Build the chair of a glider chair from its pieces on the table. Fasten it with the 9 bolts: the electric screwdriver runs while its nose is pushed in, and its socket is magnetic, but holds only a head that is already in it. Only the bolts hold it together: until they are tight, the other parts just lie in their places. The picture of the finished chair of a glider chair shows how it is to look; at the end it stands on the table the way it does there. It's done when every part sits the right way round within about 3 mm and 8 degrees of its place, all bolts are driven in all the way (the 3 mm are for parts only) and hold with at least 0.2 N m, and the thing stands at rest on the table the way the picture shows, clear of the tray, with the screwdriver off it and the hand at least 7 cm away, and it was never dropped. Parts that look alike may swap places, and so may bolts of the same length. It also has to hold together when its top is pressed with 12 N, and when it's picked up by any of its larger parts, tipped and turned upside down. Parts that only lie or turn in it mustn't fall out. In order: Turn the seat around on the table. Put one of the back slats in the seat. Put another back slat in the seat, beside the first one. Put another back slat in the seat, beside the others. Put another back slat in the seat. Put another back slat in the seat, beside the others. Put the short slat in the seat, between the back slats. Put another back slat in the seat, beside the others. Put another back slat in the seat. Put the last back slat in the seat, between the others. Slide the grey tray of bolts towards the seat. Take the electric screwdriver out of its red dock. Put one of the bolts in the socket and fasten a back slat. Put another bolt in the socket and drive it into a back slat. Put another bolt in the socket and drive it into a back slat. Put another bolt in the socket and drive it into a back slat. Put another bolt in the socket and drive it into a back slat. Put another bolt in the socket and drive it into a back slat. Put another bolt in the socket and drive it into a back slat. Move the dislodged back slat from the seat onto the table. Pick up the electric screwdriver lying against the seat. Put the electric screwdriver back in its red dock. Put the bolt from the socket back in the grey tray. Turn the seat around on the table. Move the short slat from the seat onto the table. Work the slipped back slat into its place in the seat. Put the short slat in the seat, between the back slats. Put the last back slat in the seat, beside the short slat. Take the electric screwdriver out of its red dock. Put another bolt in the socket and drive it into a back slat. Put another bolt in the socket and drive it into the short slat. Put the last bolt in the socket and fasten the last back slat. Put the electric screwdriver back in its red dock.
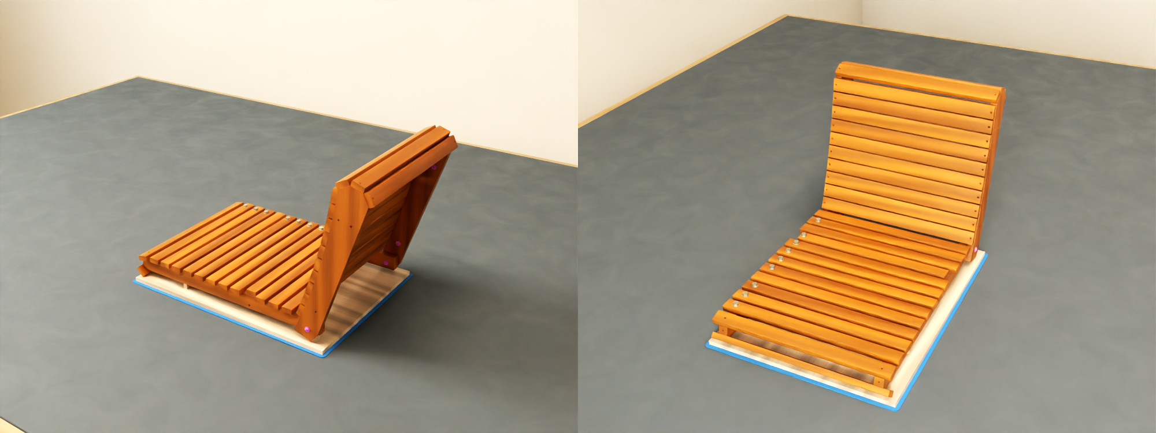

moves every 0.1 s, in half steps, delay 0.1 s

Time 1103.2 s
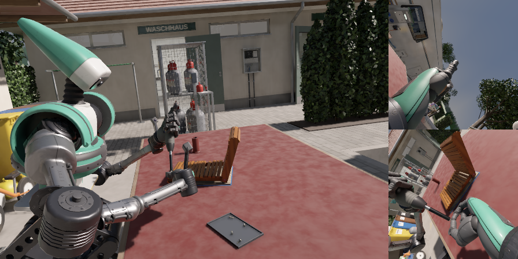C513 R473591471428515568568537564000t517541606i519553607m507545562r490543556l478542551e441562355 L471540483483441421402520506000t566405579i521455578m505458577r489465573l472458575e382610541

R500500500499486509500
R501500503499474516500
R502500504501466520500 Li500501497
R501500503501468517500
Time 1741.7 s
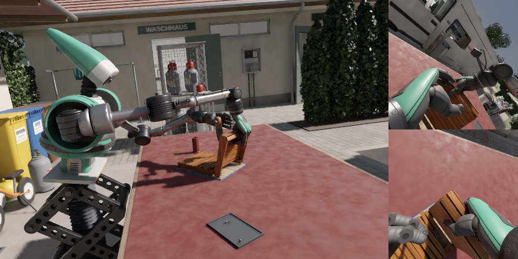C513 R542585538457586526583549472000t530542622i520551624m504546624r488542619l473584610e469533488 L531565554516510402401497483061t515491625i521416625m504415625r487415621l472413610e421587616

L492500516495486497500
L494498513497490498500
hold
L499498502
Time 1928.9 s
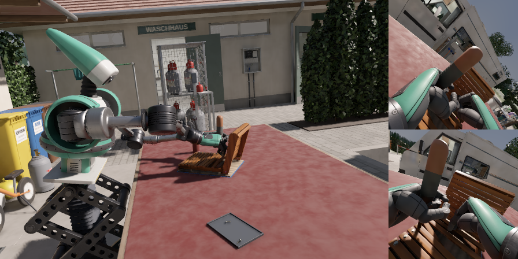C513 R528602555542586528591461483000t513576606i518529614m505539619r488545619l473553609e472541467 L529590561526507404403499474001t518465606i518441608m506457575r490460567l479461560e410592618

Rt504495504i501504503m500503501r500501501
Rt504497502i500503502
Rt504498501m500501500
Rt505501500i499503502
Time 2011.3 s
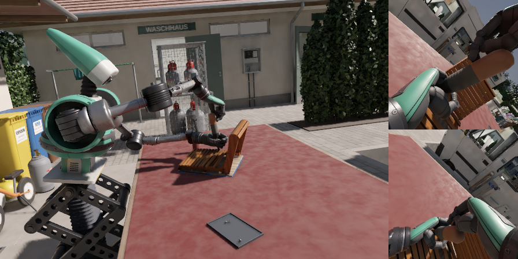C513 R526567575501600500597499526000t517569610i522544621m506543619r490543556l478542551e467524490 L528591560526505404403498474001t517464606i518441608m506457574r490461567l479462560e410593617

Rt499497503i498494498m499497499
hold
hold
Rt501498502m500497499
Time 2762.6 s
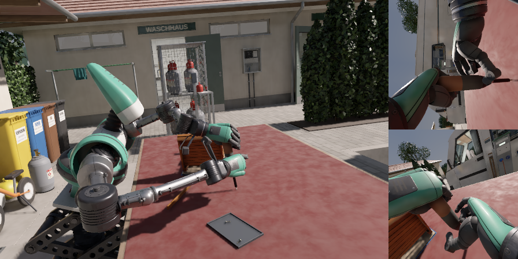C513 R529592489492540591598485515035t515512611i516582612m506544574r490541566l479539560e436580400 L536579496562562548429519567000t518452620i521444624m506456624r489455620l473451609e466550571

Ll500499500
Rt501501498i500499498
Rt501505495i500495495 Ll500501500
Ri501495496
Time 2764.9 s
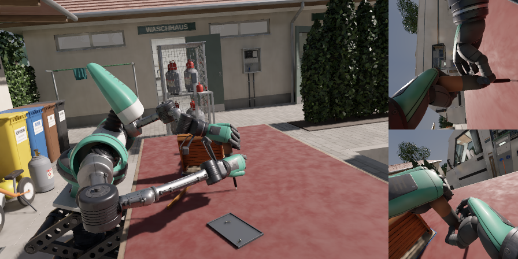C513 R529592490492540591598485515016t517526606i517570608m506544569r490541562l479540555e436580400 L536579496562562548429519568000t518452620i521444624m506456624r489455620l473451609e466550572

Rm500500497r500501497l500500498 Ll499500500
Rm500500497l500500498
Rm500500497r500501497l500500498
Rm500500497l500501498 Ll500499500
Rm500501498r500501498
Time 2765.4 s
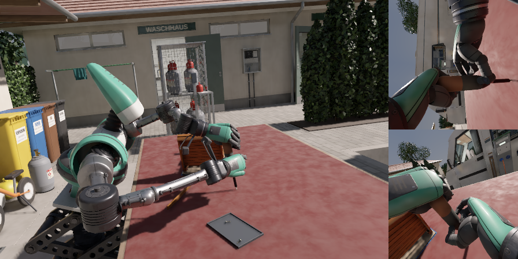C513 R529592490492540591598485515016t517526606i517570608m506544565r490541558l479540553e436580400 L536579496562562548429519568000t518452620i521444624m506456624r489455620l472451609e466550572

hold
Rm500501499r499501499l500501499
Ll500501500
hold
hold
Ll500499500
Ll500499500
hold
Ll500501500
hold
hold
Ll500499500
Ll500499500
hold
hold
Ll500501500
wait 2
Ll500499500
Ll500499500
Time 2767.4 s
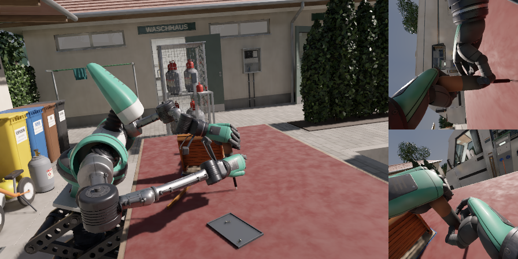C513 R529592490492540591598485515016t517526606i517570608m506545562r490542556l478542551e436580400 L536579496562562548429519568000t518452620i521444624m506456624r489455620l473451609e466550572

hold
hold
Ll500501500
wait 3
Ll500499500
hold
hold
Ll500500499
Rt500507497
Ll500501500
Rt501506497 Ll500499500
Ll500500501
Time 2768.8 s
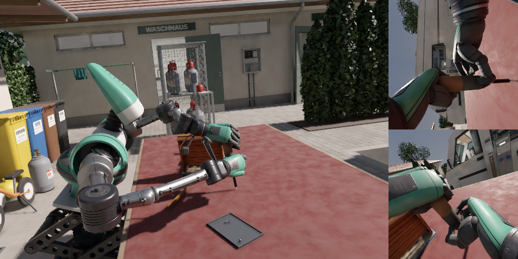C513 R529592490492540591598485515016t517526606i517570608m506545562r490542556l478542551e436580400 L536579496562562548429519568000t518452620i521444624m506456624r489455620l473451609e466550572

Ll500501500
Ll500501500
hold
hold
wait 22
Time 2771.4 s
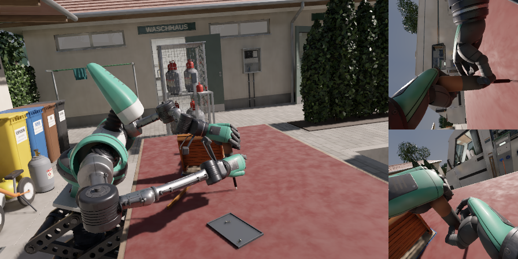C513 R529592490492540591598485515017t517526606i517570608m506545562r490542556l478542551e436580400 L536579496562562548429519568000t518452620i521444624m506456624r489455620l473452609e466550572

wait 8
Ll499499500
Lt500492496i500505498m498497500r498492502l497492502
Lt498516503i500489501m498480503r498479503l496480503
Lt498533504i500478501m500469502r499468503l499473501
Lt498537504i500479501m499471502r500477500l502475499
Lt499526502i500486501m499485500r501488499
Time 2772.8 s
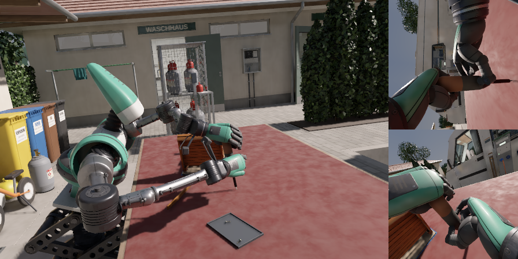C513 R529592490492540591598485515017t517526606i517570608m506545562r490542556l478542551e436580400 L536579496562562548429519568012t516464622i521434625m505440626r487436623l470433612e466550572

Lt499509500m499490499r500492498l502492498
Lt500501500i500498500
Lm500496500
hold
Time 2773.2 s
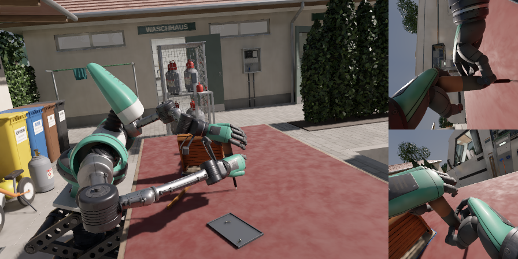C513 R529592490492540591598485515017t517526606i517569608m506545562r490542556l478542551e436580400 L536579496562562548429519567052t515488624i521420626m504421625r487421622l473418609e466550571

L498500499499500502500
Ri501493497 L494500494493498507500
L489500488487498513500
L485500486483498515500
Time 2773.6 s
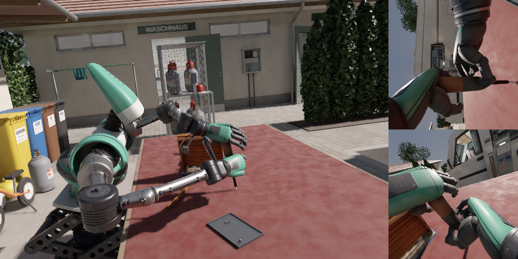C513 R529592490492540591598485515017t517525606i517569607m506545562r490542556l478542551e436580400 L536579495559565547427518566052t515487624i521420625m504420625r487419621l473417609e466550571

L485500486483498515500
L486500488482498517500
L486500488481498518500
L489498491480498520500e499494502
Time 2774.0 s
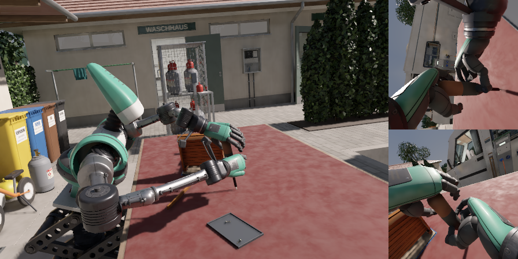C513 R529593490492540591598485515017t517525606i517569607m506545562r490542556l478542551e436580400 L533580492551577539425518563052t515487624i521420625m504420626r487419621l473417609e467552571

L490496489480498520500e496484502
Re501500498 L490494489480498520500
L491500492480498520500e499496504
Re500492500 L494492494478498519500e495486508
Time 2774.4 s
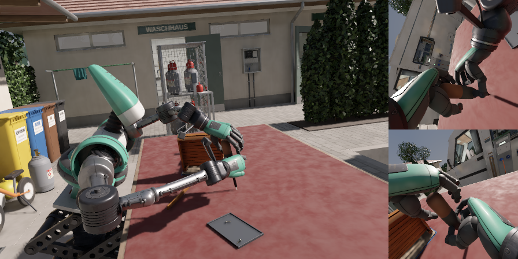C513 R529593490492540591598485515017t517525606i517569607m506545562r490542556l478542551e436581400 L530580490539588528421515560052t515487624i521420625m504420626r487419621l473417609e466551572

L493498496478496519500
L497506498480496520500e501502510
Re498500499 L499498497481498518500e496490509
L497496498483498515500
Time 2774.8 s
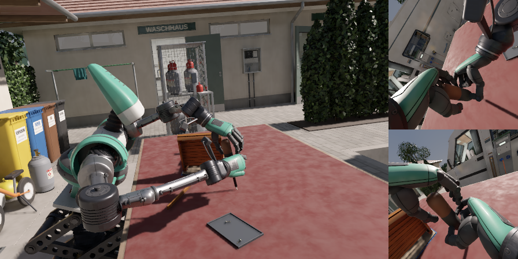C513 R529592490492540591598485515017t517525606i517569607m506545562r490542556l478542551e436580400 L529580488526595516418513556052t515487624i521420625m504420626r487419621l473417609e466550573

L495506497486498515500
L499492497488498511500e500500507
L497500498491500511500
L497498501494500506500
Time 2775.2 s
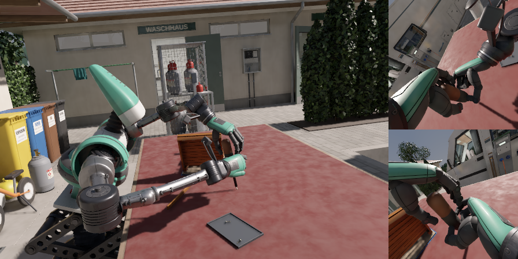C513 R529593490492540591598485515017t517525606i517569607m506545562r490542556l478542551e436580399 L528580487517598507416510554052t515487624i521420625m504420626r487419621l473417609e466550575

Rt500508498
hold
hold
hold
L500500500
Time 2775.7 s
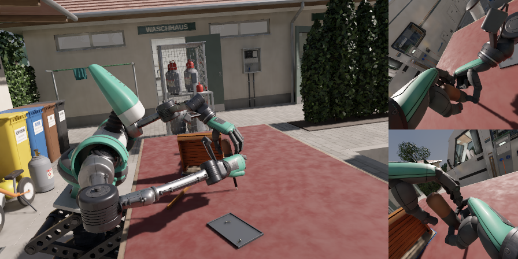C513 R529593490492540591598485515017t517525606i517569607m506545562r490543556l478542551e436580400 L528580487515599505416510554052t515487624i521420625m504420626r487419621l473417609e466550575

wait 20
Rt501508497
hold
hold
hold
hold
hold
hold
hold
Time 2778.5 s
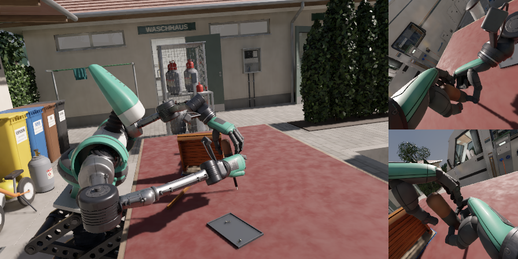C513 R529593490492540591598485515017t517525606i517569607m506545562r490543556l478542551e436580400 L528580487515599505416510554052t515487624i521420625m504420626r487419621l473417609e466550575

L497500501
L494500501
Ri501494498 L493500500t500495500i500504500m500504500r500504500l500505500
Lt500494500i500505500m500505500r500505500l500506500
Li500505500m500505500l500506500
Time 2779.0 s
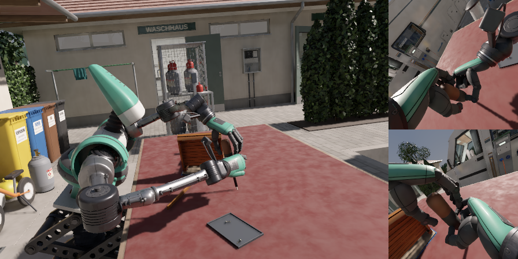C513 R529593490492540591598485515017t517525606i517569607m506545562r490543556l478542551e436580400 L527581487515599505416510554048t515485624i521422625m504422626r487421621l473420609e466550576

Lt500496500i500505500m500505500r500505500l500506500
Lt500497500i500505500m500505500r500505500l500506500
Lt500497500i500505500m500505500r500505500l500506500
Lt500497500i500505500m500505500r500505500l500505500
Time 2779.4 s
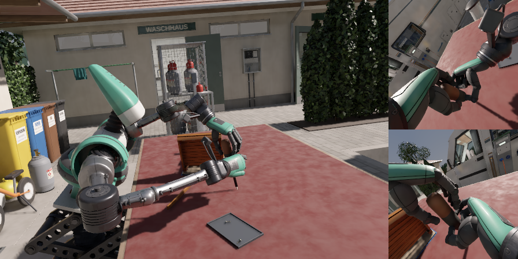C513 R529593490492540591598485515017t517525606i517569607m506545562r490543556l478542551e436580400 L527581487515599505416510554036t515479624i521429625m504429625r487428621l473428609e466550576

Lt500496500i500505500m500505500r500505500l500505500
Lt500496500i500505500m500505500r500505500l500505500
Lt500496500i500505500m500506500r500505500l500505500
Lt500499500i500501500m500501500r500505500l500504500
